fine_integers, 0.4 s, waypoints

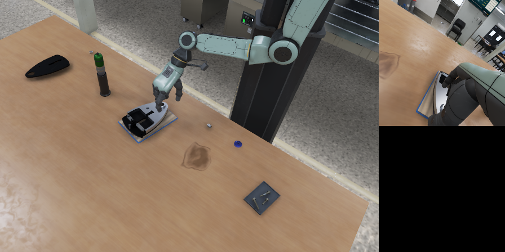R 122 -420 88, 4 4 -100, 77 -64 1, 53, tips 20 7 149, 20 104 149, 8 53 90, -13 48 80. Base. Camera 973 -292 998, -63 -3 -77, -13 99 7
12240,-42037,8798,-28283,-13187,-897,5270,1973,671,14867,1988,10441,14938,803,5260,8964,-1339,4824,7961,0,0,0

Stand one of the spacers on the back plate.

13194,-34114,6850,-27884,-13122,-1970,2946,2194,2218,12882,2201,8706,13074,786,5284,8963,-1343,4844,7888,15,1,0
